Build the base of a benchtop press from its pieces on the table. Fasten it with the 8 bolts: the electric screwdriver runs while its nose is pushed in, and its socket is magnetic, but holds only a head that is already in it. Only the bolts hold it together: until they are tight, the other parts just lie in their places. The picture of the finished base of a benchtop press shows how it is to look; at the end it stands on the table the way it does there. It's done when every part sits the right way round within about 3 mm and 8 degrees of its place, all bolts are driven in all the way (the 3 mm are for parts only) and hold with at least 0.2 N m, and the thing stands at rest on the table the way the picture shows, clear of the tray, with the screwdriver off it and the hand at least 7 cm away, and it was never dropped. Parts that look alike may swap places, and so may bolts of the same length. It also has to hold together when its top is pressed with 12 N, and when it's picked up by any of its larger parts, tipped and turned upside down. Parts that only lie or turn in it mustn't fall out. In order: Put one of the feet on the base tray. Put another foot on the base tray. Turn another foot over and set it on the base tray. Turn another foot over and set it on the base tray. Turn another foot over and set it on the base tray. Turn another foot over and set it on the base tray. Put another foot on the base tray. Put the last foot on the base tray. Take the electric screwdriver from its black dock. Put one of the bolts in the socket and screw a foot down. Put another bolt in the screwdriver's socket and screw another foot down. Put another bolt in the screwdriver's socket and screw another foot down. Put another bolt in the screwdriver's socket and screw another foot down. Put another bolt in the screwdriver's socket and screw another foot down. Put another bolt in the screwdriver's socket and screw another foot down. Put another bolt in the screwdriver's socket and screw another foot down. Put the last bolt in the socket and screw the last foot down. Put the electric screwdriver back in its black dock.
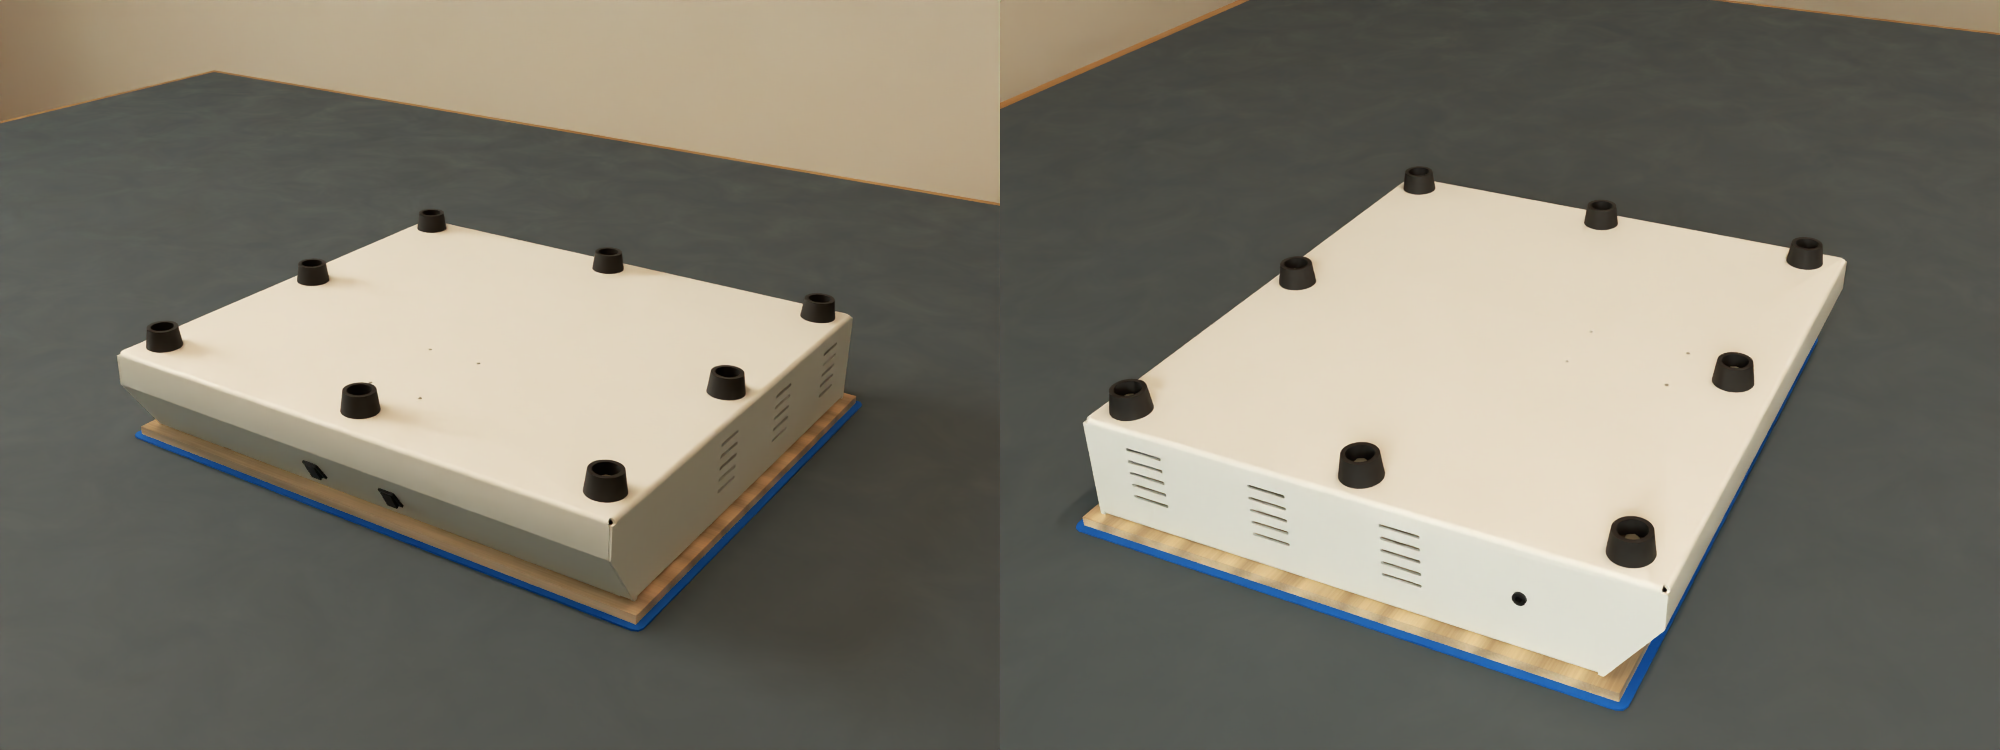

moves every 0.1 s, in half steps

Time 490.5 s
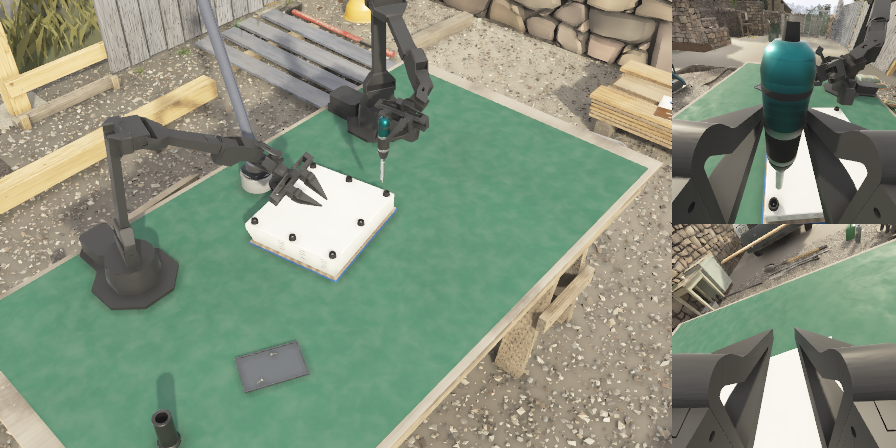C542 R490774566578546456438542433019 L529756606444522420418499558030

R460502357548572509500 L518528501
R462510360547576511500 L512514501
R464514362548578509500 L508502500
R464518364548580509500 L506492498
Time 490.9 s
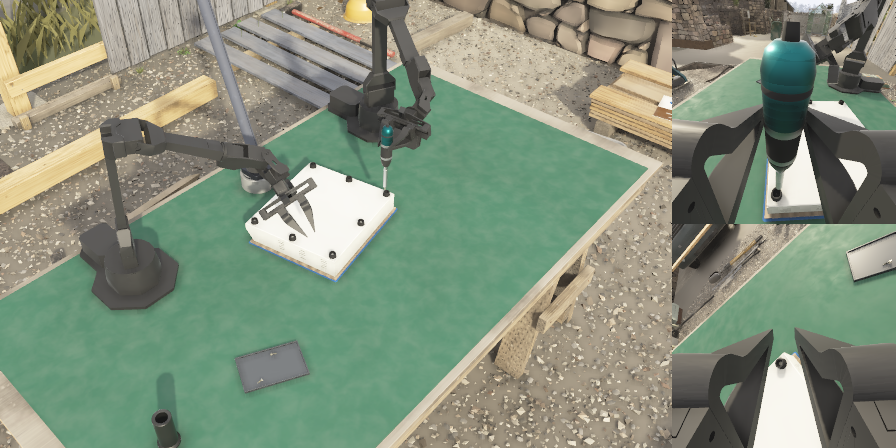C542 R483779544552564443415546474019 L531762606444523420418498557030

R464522364550582507500
R464526366550582507500
R466528368552582505500
R467530372552582503500
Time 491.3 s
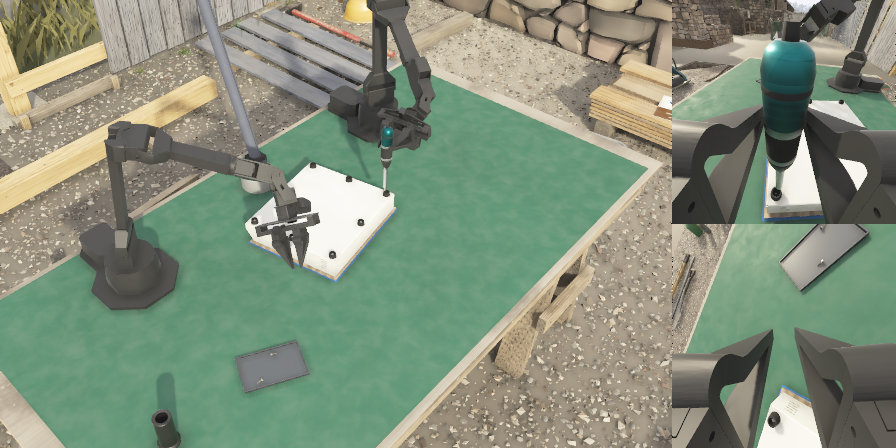C542 R476785523522581446413541526019 L531762606444523420418498557030

R469534374554580499500
R469538376554580495500
R473544380555576491500
R476550386551572485500
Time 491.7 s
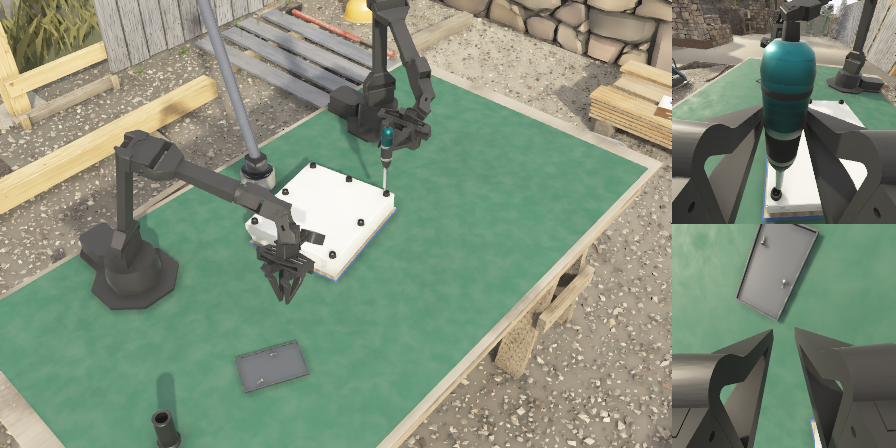C542 R470794504501595468434525571019 L531763606444523420418498557030

R482554401547566483500
R487556419541556480500
R493554442533544482500
R494552462525532485500
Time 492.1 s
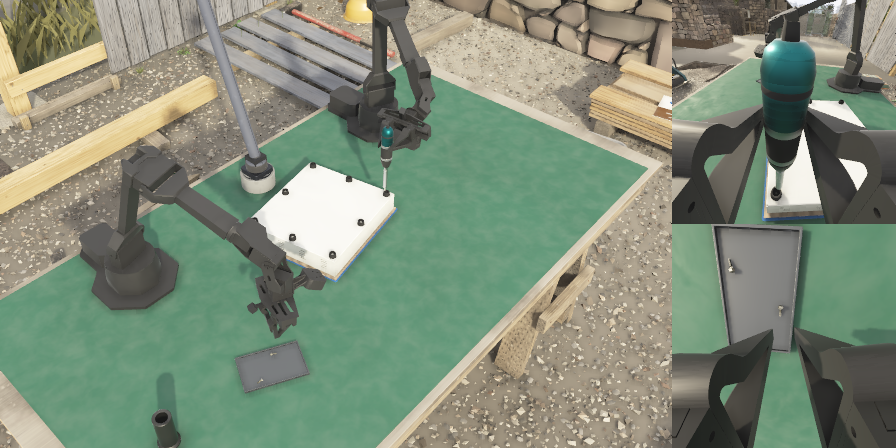C542 R465805490501600492463508592019 L531763606444523420418498557030

R497544478517520491500
R501530488
R500518496504506496500
hold
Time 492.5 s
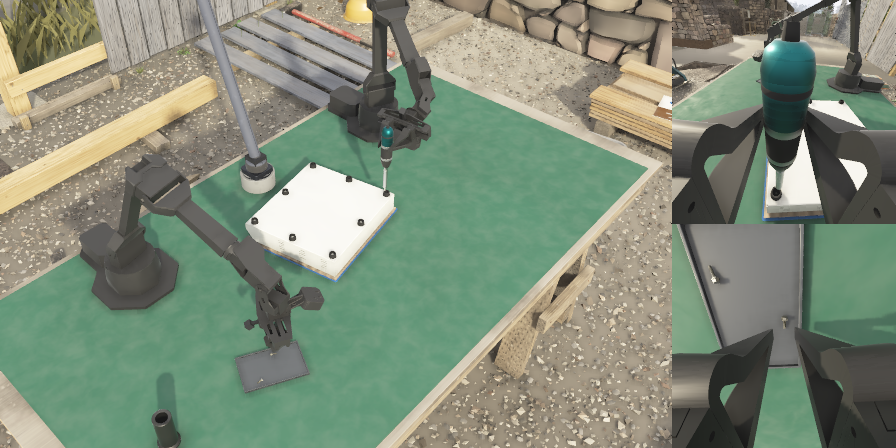C542 R464812488504600499471502596019 L531763606444523420418498557030

R500498496
hold
hold
hold
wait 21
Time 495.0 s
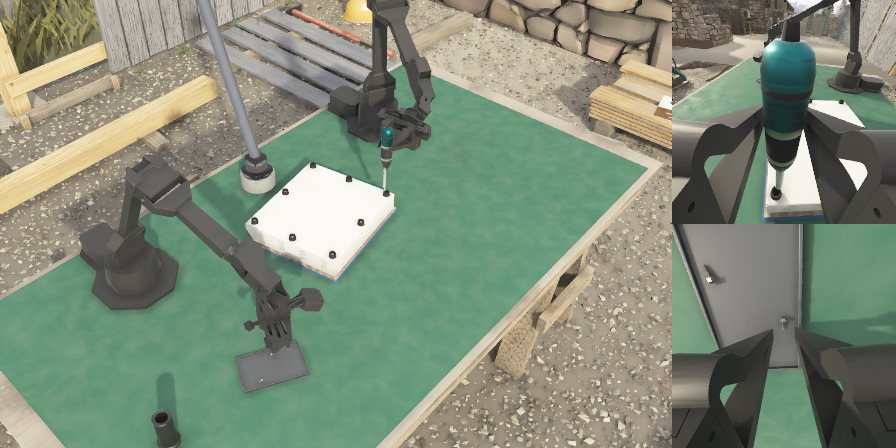C542 R464813488504600499471502596019 L531763606444523420418498557030

hold
hold
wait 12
R500492494498500498495 L504482498
R500496494 L506486498
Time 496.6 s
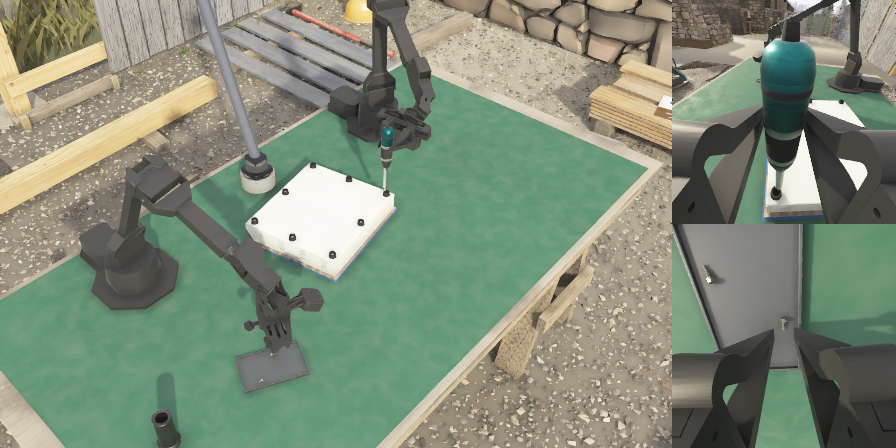C542 R464813488504600499471502596015 L531763606444523420418498557030

R500500494 L508490498
R498508494498500498496 L512496499
R498514496 L512500499
R498518494 L512500499
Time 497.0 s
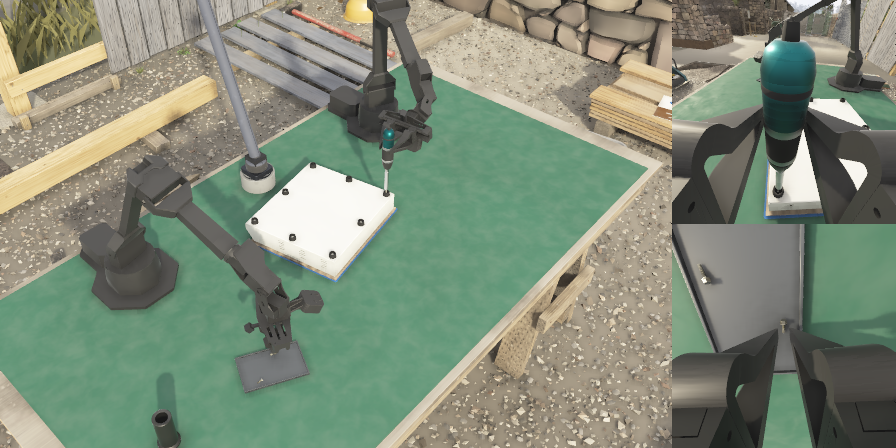C542 R464815488504600499471502596010 L532764607444523420418498557030

R498516494 L508496498
R498512494 L506494498
R498504494500502498497 L506490498
R498504494500502498505 L506490498494498500500
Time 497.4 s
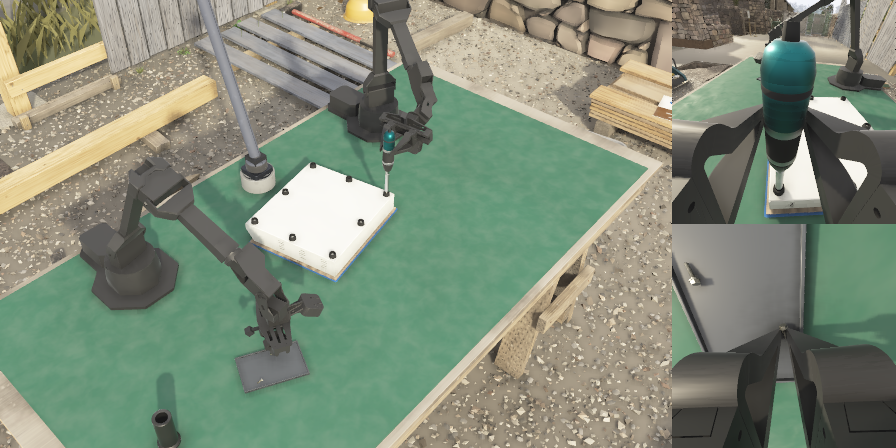C542 R464817488504600499471502596005 L532766607444523420418498557030

R498498492498502498497 L506488498
L506490498496498502500
L506490498498498504500
L506492498498498502500
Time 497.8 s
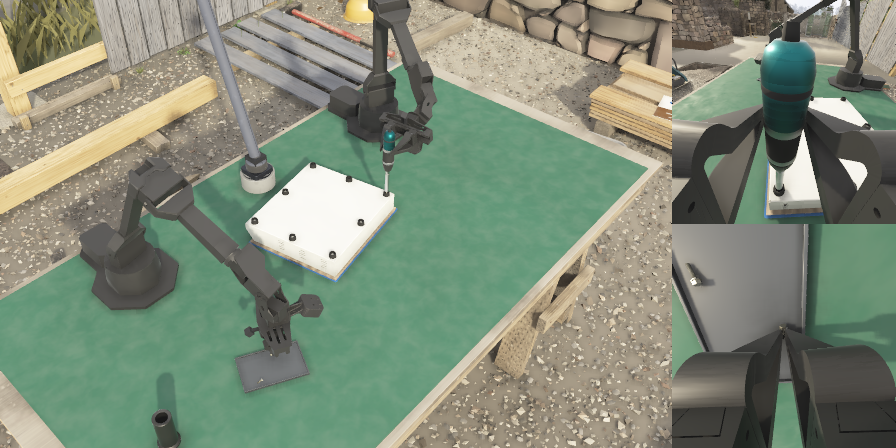C542 R464817488504600499472502596001 L532766607444522420418498557030

L506494498496498500500
R498496496500500500505
L504496500
hold
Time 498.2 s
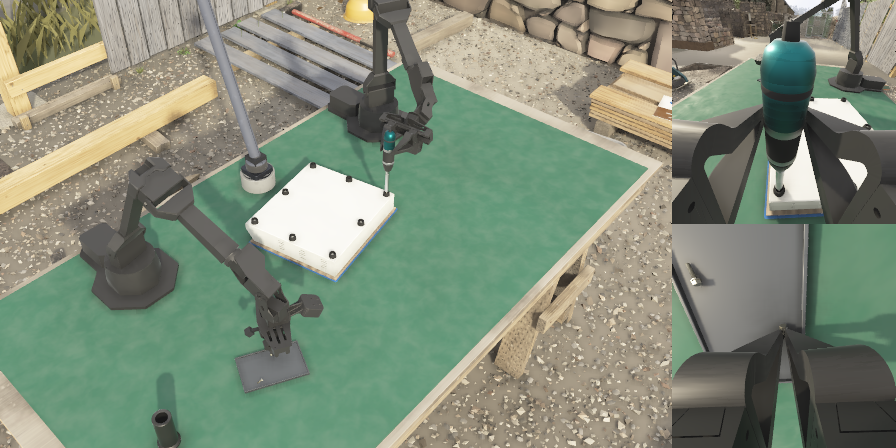C542 R464817488504600499471502596001 L532766607445521420418498557030

L506498500
hold
L506498500500498502500
L506498498500498500500
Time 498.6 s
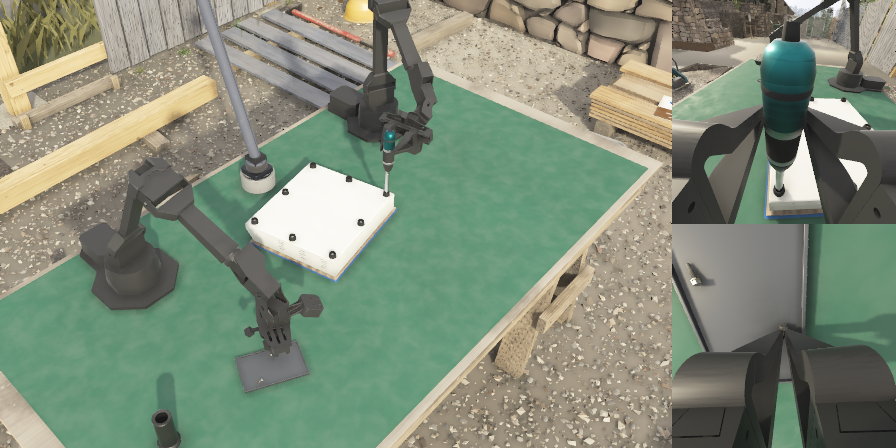C542 R464817488504600499471502596001 L532766607444521420418498557030

L506498498498498500500
hold
hold
L504486498
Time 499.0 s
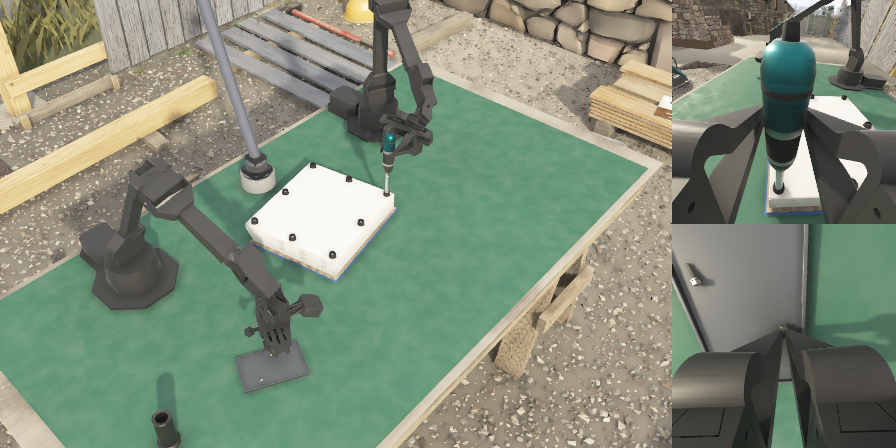C542 R464817488504600499471502596002 L532767607445522420417498556030

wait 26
R500494496498500498500
R504478492498502496500 L504490498496500500500
R511460491496504492500 L502498500498500500500
R514442495499508488500 L502508502500500500500
R518426501501516484500 L502518502504500498500
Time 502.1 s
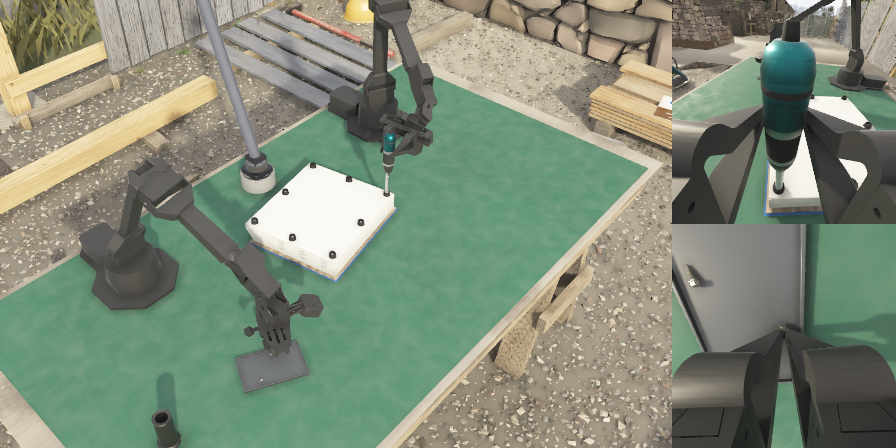C542 R464817488504600500472501596002 L533768607445522420417498556030

R521414515509526478500 L502520502
R526410534517538475500
R535410560528546470500 L502518502
R545410587538554466500
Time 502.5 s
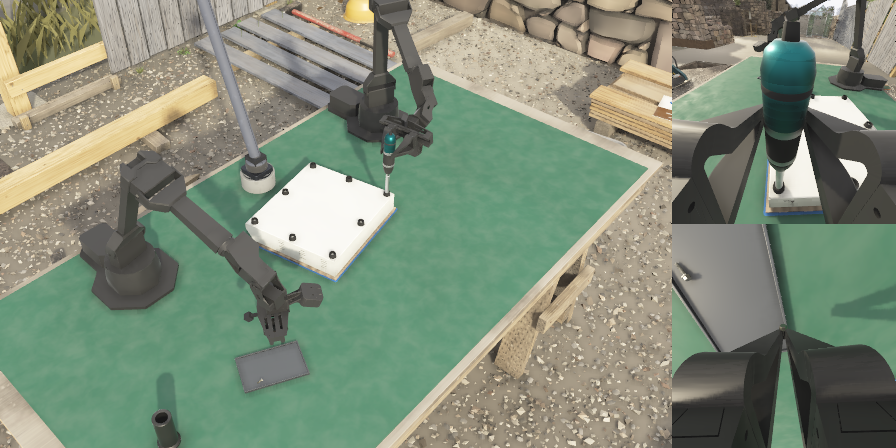C542 R467808493514599507489494599002 L533768607445522420417497556030

R552412607546558465500
R559414622552560463500 L502516504
R563416630556560465500
R561418632560560469500
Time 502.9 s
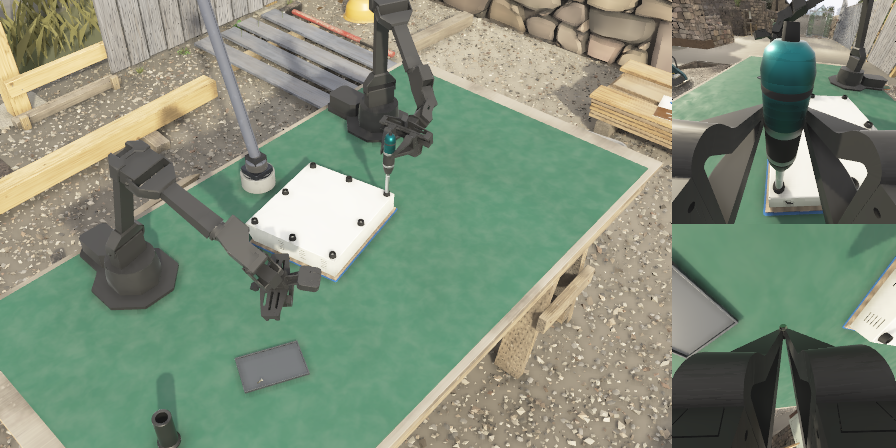C542 R474798510535590526519466592002 L533769607445522420417497556030

R559420632564560476500
R557422631567558480500 L502516504
R556424633569554484500
R556428633573552490500 L502518504
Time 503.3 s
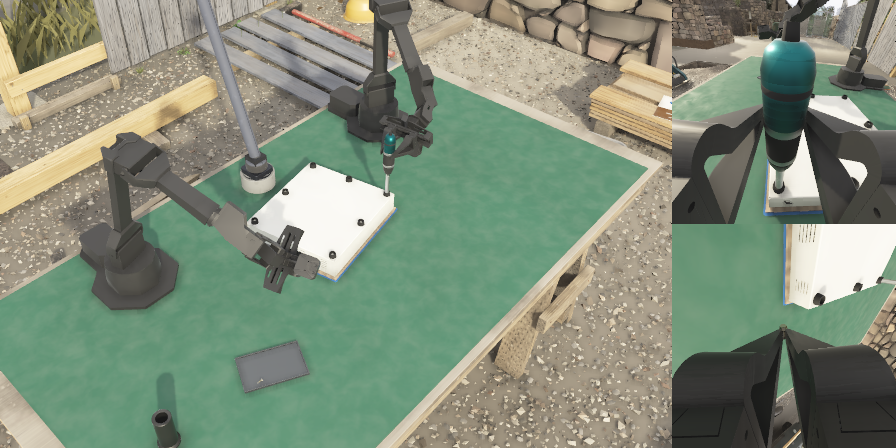C542 R483790531554574541542435563002 L533769607445522420417497556030

R556438635576548498500
R558446634578546504500
R560444634580542509500
R563440632582538511500
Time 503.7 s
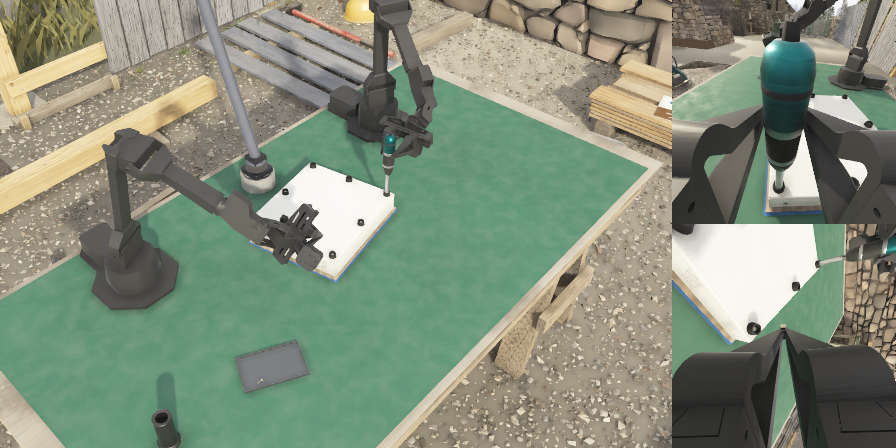C542 R492782551565555552555418518002 L533769607445522420417498556030

R560442634583534515500
R560442636585532519500 L502516502
R560444636585528523500
R562444636585526525500 L502516504
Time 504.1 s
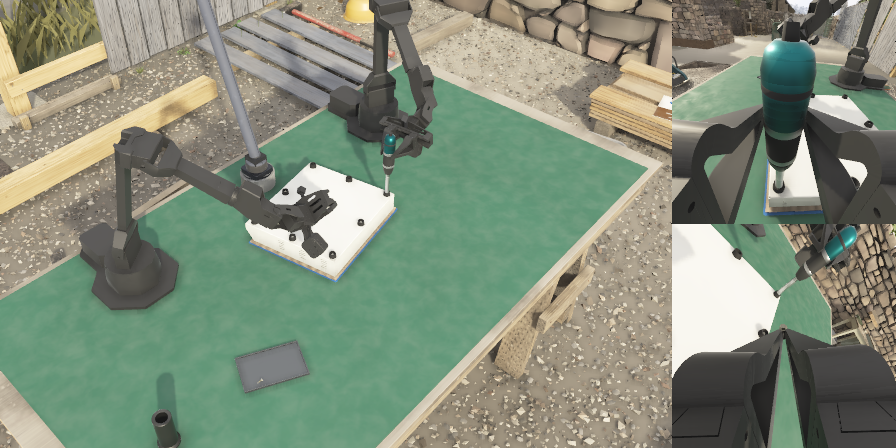C542 R501777572570537561564429471002 L533769607445522420417497556030

R560446636585524527500 L502516504
R560448634584522529500
R557450629582520529500
R553454621576518528500
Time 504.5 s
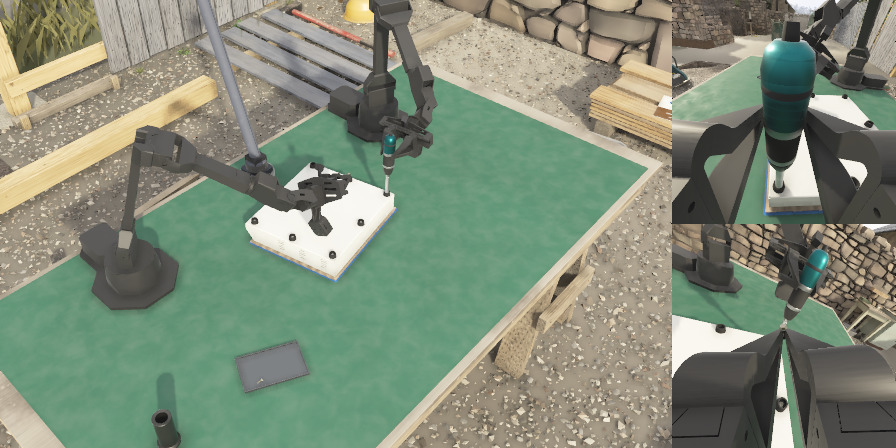C542 R509772593573521565568463437002 L533769607445522420417497556030

R546460607569516528500 L502516504
R539466590559512523500
R530470568543510516500 L502518502
R521474545529506510500
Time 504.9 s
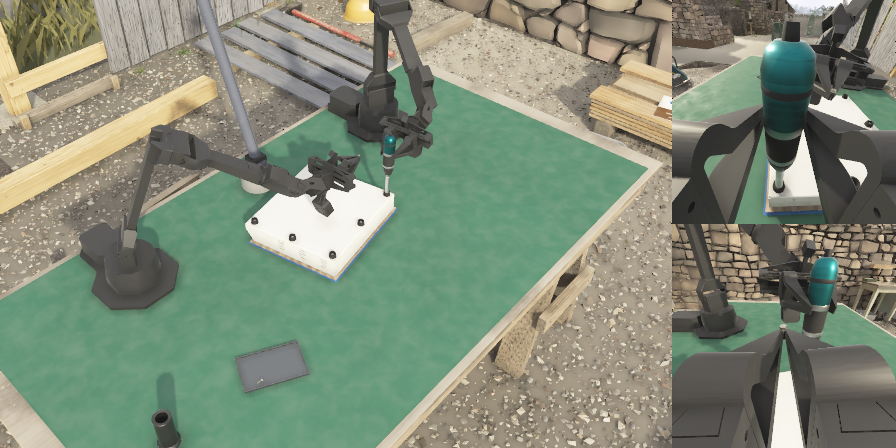C542 R515771608575512565566497425002 L533769607445522420417497556030

R515474525518504503500
hold
hold
hold
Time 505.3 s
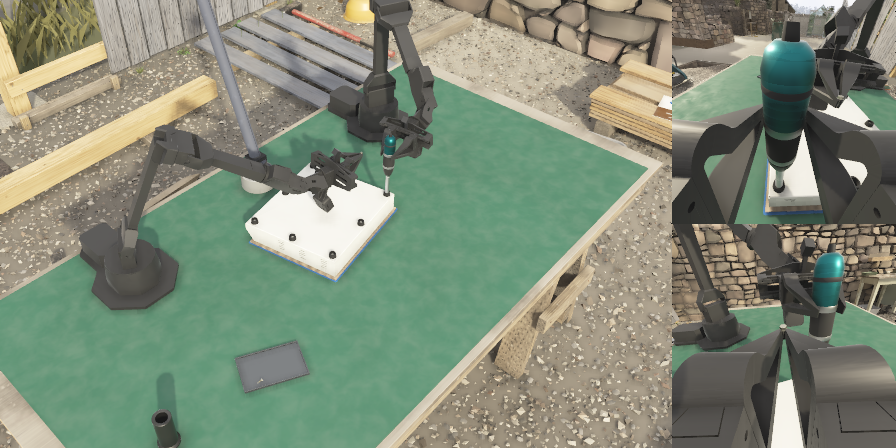C542 R516771610576511564564504423002 L533770607445522420417497556030

R506470506504500496500
hold
R504472506
hold
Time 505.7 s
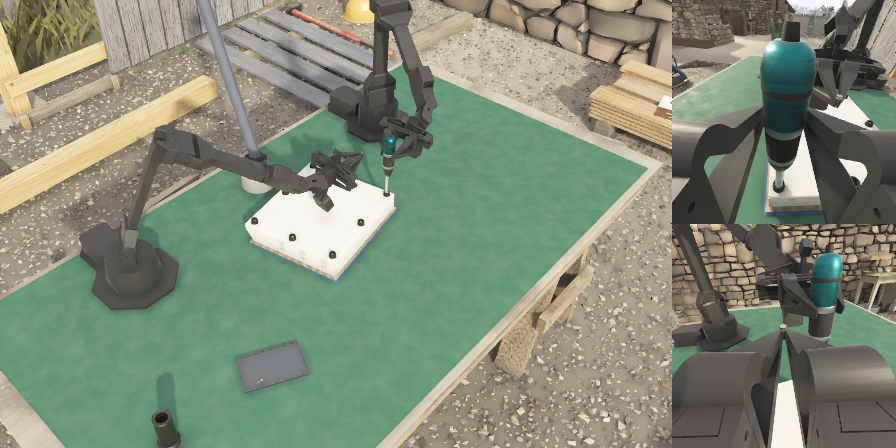C542 R517771610576511564564505423002 L533770607445522420417497556030

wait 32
L502508502502500498500
L502498500500500498500
L502488498498500498500
L504476496494498498500
L504464494492498498500
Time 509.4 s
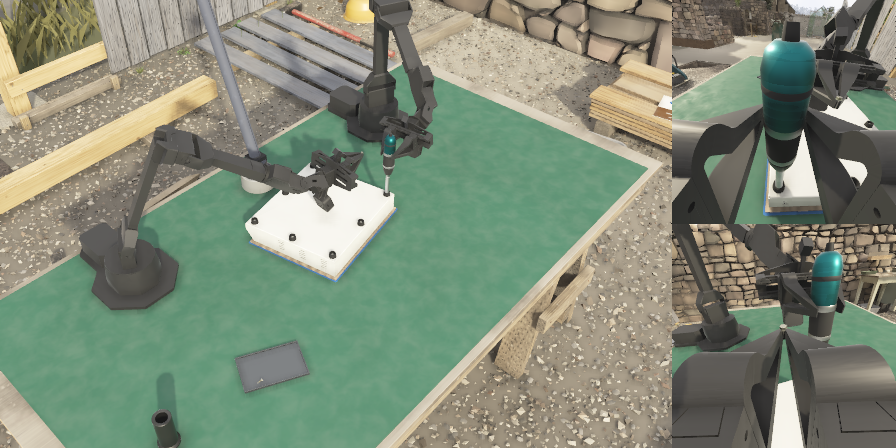C542 R517771610576511564564505423002 L533769607445522420417497556030

L504454494490498499500
L504444492488500499500
L502434492484500499500
L500418492
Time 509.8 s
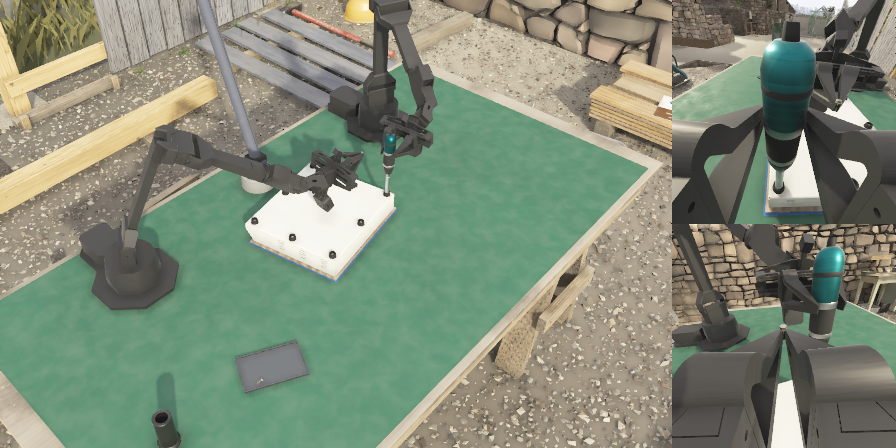C542 R517771610576511564564505423002 L533768607445522420417497556030

L496404494482500499500
L492392496482502499500
L488386499482504497500
L480372503482506497500
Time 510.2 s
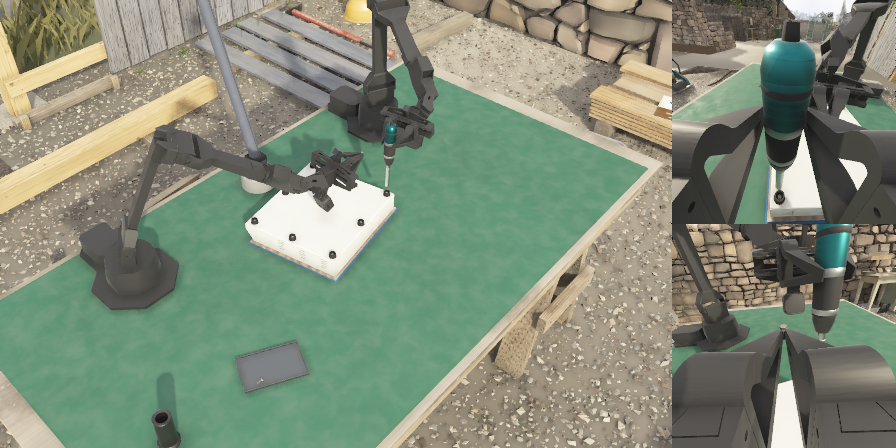C542 R517771610576511564564505423002 L533759606445519419417498556030

L472358506482508495500
L461344512482512495500
L453336515482514493500
L443338517482516493500
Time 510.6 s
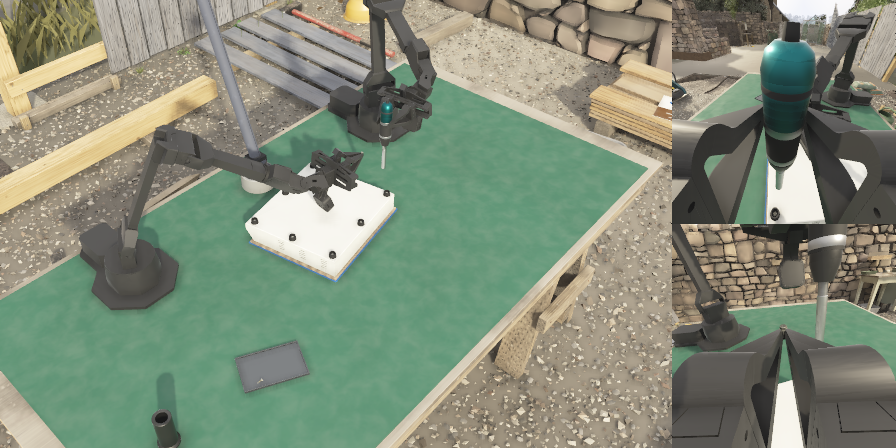C542 R517771610576511564564505423002 L529742607441517421420500560030

L435344518484518493500
L431374514490518495500
L433410508498516498500
L444456505504512500500
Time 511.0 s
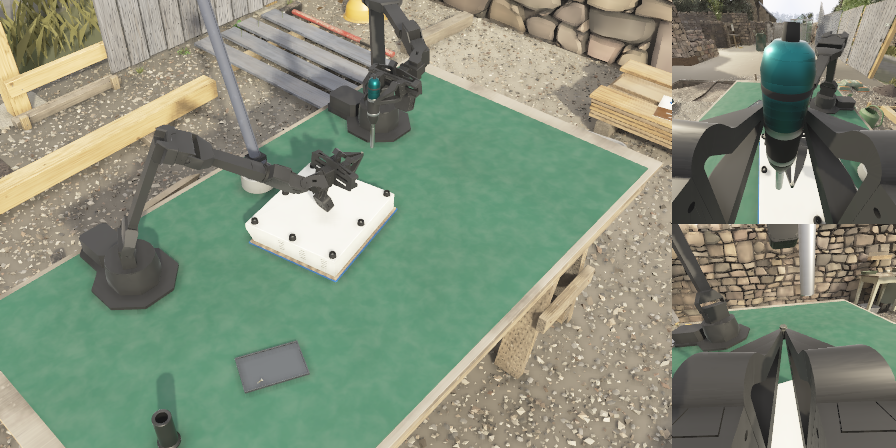C542 R517771610576511564564505423002 L520727608435518426425502566030

L458490504506508502500
L472506502504504502500
L484506499
L490502499
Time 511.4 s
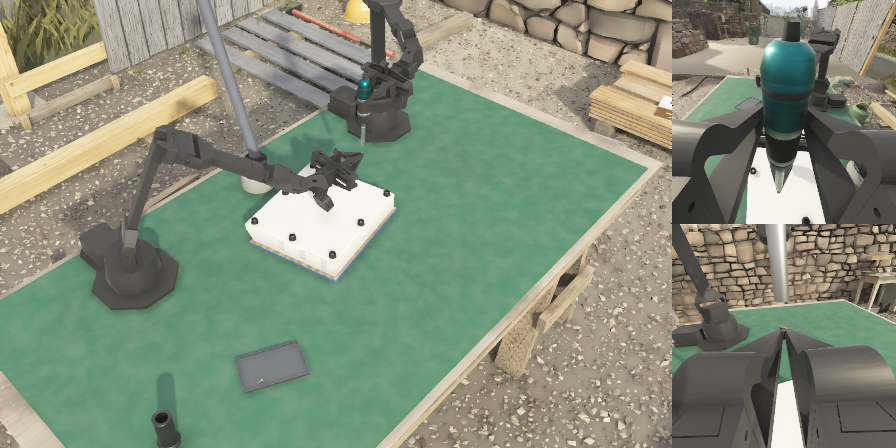C542 R517771610576511564564505423002 L514728608432521429428498569030

L494494500
hold
hold
hold
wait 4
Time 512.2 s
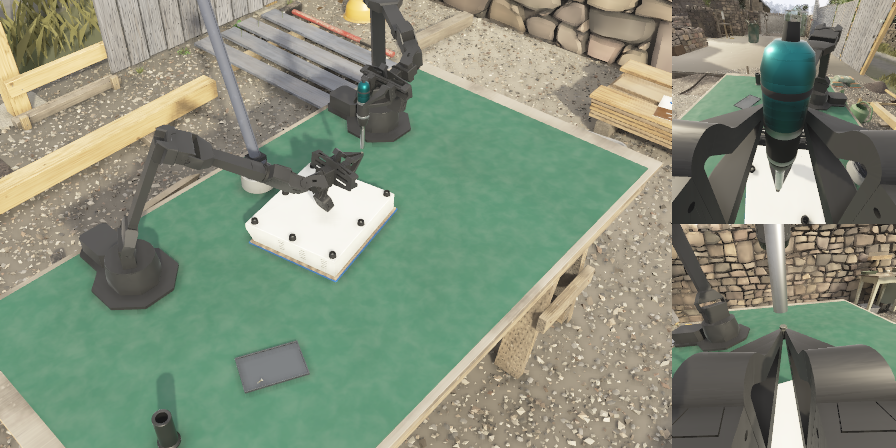C542 R517771610576511564564505423002 L514730608432521430428498569030

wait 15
R502472504
R500470502 L494484502
R500466500502500492500 L494488502
L494494502
L494498500
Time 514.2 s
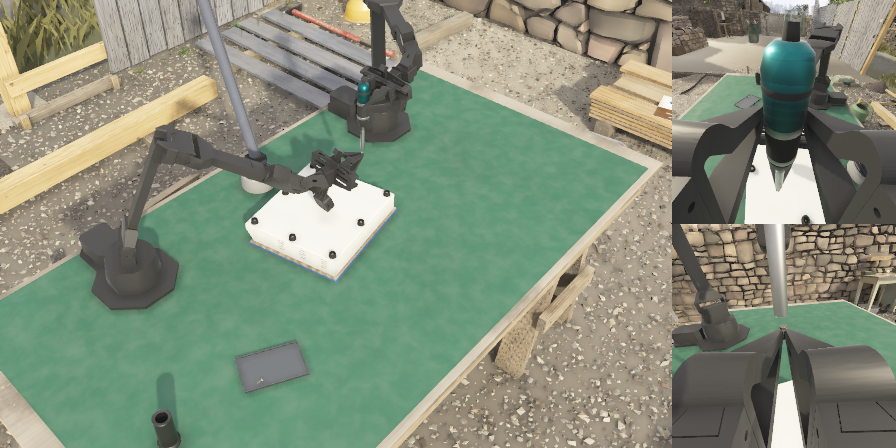C542 R517771610576511564564505423002 L514731608432521429427498569030

L496500500
L496498498
L496496500
L498492500
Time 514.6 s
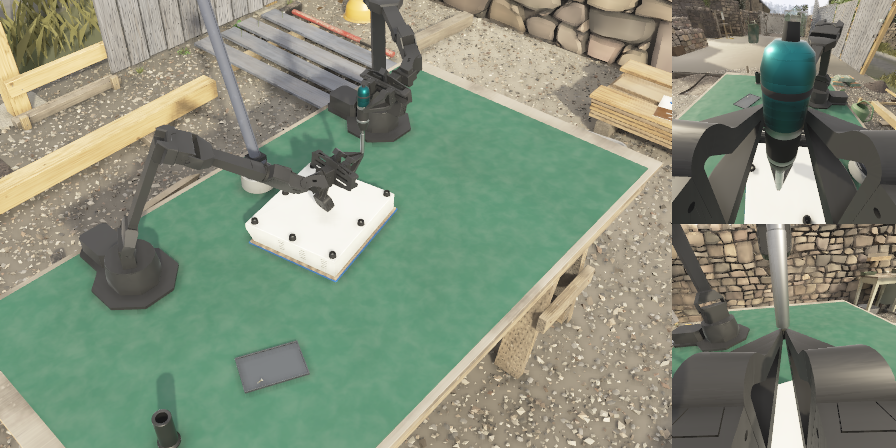C542 R517771610576511564564505423002 L514733608432521429428498569030

hold
R500464500 L498492500
R500456502504498492500 L496498500498500500500
R500446502505498490500 L496508498
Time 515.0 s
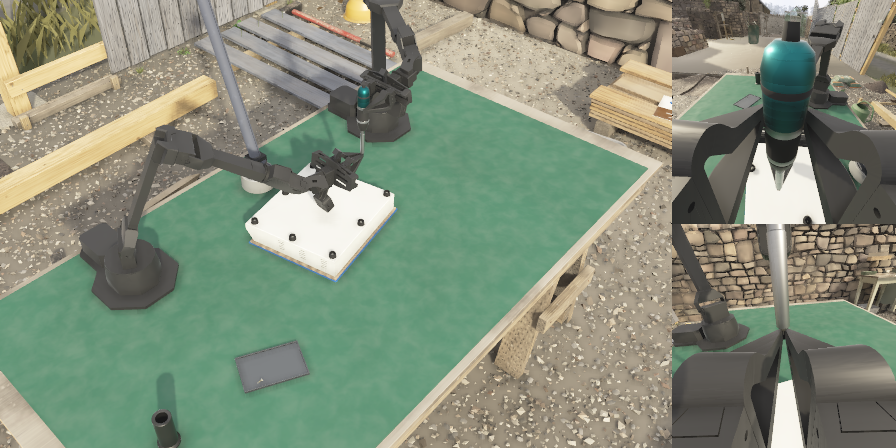C542 R517771610576511564564505423002 L514733608432521429428498569030

R500438502507498488500 L498518498504500498500
R502432504507500486500 L498528498506500498500
R502428504 L498528498508502498500
R502430504509500486505 L498524500506502496500
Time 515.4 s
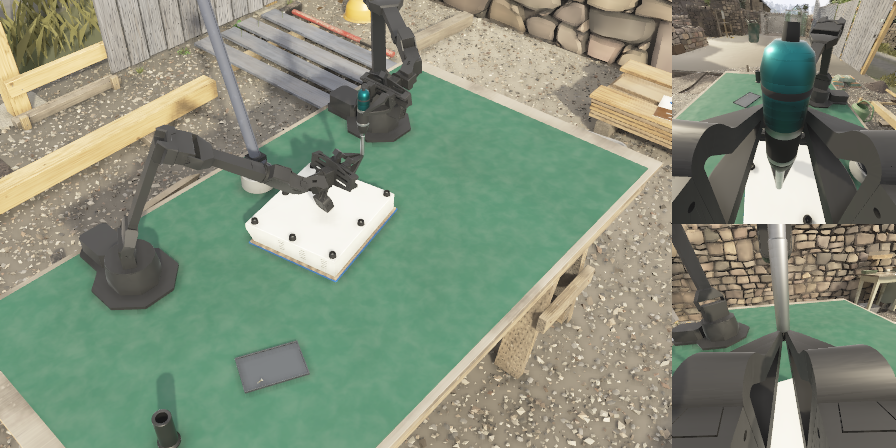C542 R517771610576512564564504423002 L514735607432522430427498569030

R502438502 L498502502500502498500
R500444502507500488500 L496484504496500502500
R500446502 L496482504
L496486504
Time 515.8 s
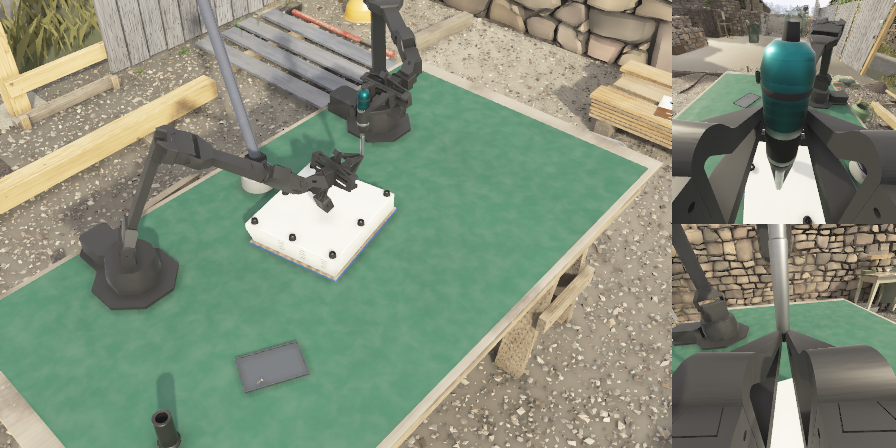C542 R517771610576512564564504423002 L514735607432521429427497569030

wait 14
L496490504
hold
hold
hold
hold
hold
hold
hold
hold
R500444504507498488515
